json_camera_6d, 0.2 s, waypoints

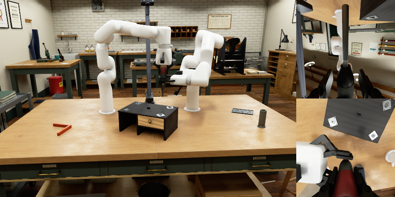R 100 -176 1510, -2 96 27, -99 -6 15, 36. L 108 -131 1521, -95 -7 31, -32 27 -91, 58. Camera 585, -1 -96 -27
{"right": {"position": [0.100, -0.176, 1.510], "rotation": [-0.160, 0.268, -0.950, -0.987, -0.062, 0.149], "gripper": 0.036}, "left": {"position": [0.108, -0.131, 1.521], "rotation": [0.017, 0.961, 0.276, -0.317, 0.267, -0.910], "gripper": 0.058}}

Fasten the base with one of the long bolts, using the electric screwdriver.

{"right": {"position": [0.100, -0.177, 1.509], "rotation": [-0.160, 0.268, -0.950, -0.987, -0.061, 0.149], "gripper": 0.000}, "left": {"position": [0.114, -0.130, 1.519], "rotation": [0.018, 0.961, 0.277, -0.323, 0.268, -0.907], "gripper": 0.058}}
